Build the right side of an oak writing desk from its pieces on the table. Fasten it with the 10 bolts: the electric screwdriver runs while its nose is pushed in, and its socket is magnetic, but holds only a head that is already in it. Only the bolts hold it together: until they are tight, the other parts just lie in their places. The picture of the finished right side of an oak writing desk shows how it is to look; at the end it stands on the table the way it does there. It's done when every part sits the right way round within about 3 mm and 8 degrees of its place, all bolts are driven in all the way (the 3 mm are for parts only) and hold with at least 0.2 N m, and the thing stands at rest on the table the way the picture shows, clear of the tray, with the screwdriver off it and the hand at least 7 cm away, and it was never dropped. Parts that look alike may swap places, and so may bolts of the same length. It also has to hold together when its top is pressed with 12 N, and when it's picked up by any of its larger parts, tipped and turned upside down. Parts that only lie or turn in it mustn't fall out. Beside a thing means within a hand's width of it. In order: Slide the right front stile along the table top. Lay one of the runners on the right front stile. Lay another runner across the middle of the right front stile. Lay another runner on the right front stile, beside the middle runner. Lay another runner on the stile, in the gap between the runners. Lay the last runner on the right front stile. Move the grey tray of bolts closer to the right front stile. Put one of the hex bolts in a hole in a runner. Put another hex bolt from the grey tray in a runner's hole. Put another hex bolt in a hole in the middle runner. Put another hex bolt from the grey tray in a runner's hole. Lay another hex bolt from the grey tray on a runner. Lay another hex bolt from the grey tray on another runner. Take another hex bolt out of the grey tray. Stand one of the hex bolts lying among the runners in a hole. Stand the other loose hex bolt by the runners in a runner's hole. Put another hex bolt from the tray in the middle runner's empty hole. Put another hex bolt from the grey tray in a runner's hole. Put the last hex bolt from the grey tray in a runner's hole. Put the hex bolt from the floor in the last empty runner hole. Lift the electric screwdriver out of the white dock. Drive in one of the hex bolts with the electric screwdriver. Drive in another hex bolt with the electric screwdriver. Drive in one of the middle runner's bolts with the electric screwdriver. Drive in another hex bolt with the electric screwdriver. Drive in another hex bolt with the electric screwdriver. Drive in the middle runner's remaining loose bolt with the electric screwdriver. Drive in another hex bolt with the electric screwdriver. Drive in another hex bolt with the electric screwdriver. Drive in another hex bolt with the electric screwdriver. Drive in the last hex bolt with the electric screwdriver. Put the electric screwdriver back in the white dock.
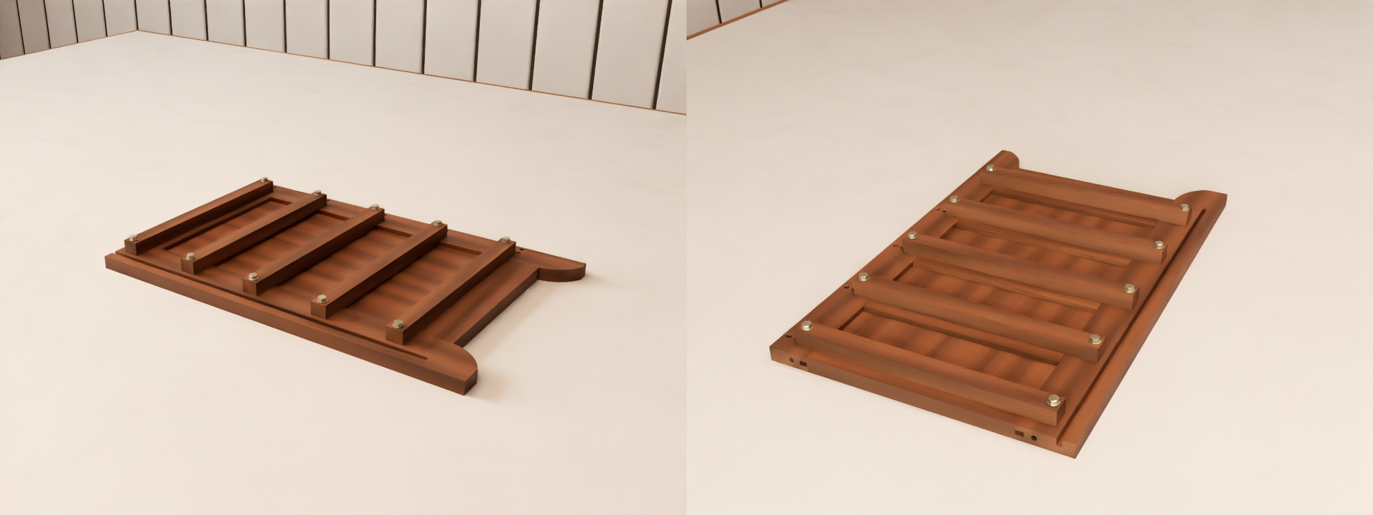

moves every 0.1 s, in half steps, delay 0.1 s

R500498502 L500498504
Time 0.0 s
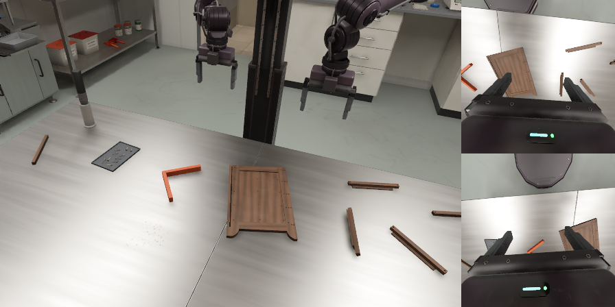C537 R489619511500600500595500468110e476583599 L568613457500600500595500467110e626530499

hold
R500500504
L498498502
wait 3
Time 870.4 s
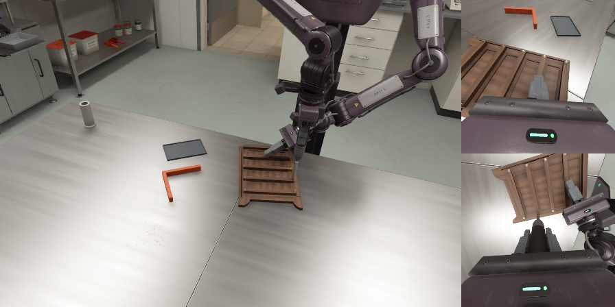C537 R555634453499600501516500599031e508532498 L535672484419556485481500598000e651586490

R498506504
R496506501
R498506500
R500506500
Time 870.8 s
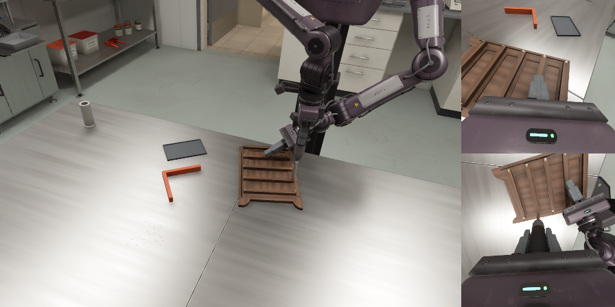C537 R555634453499600500516500599031e508532499 L535672484419556485481500598000e651586490

hold
R500506502
hold
hold
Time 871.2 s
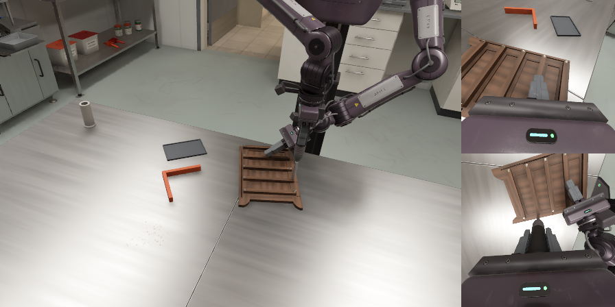C537 R555634453499600501516499599031e509532498 L535672484419556485481500598000e651586490

hold
R498506502
hold
hold
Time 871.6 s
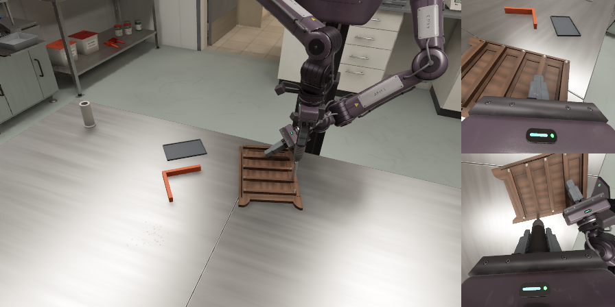C537 R555634453499600501516499599031e509532498 L535672484419556485481500598000e651586490

R500506502
R498508502
hold
hold
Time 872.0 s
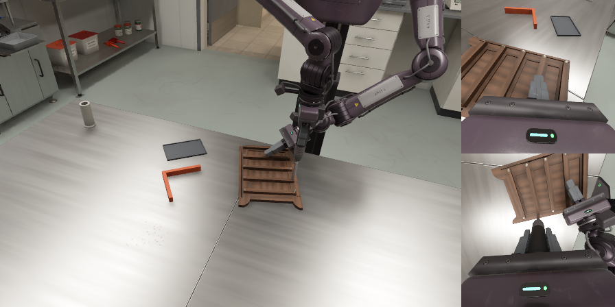C537 R555635453499600501516500599031e509532498 L535672484419556485481500598000e651586490

hold
hold
R500506502
hold
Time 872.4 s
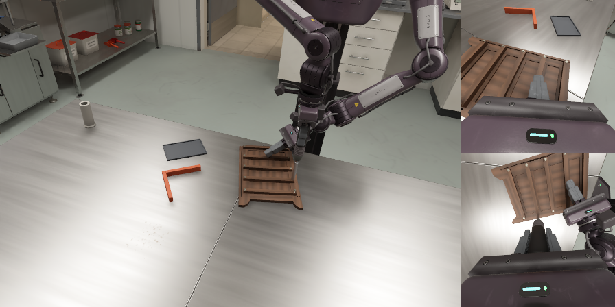C537 R555635453499600501516499599031e508533499 L535672484419556485481500598000e651586490

hold
R498506502
hold
hold
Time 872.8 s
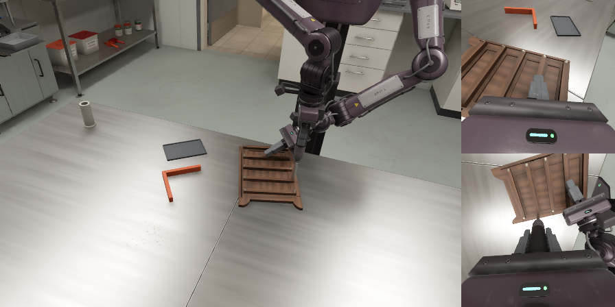C537 R555635453499600501516500599031e509533498 L535672484419556485481500598000e651586490

R500506502
hold
hold
hold
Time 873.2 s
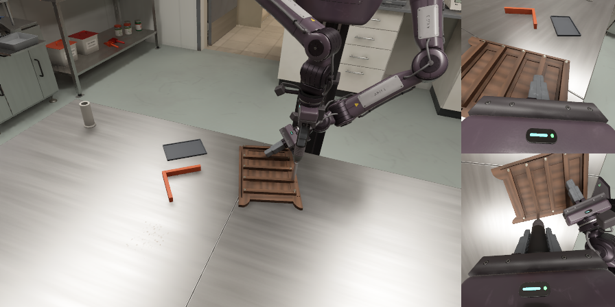C537 R555635453499600501516500599031e509533498 L535672484419556485481500598000e651586490

R500506502
hold
R500506502
hold
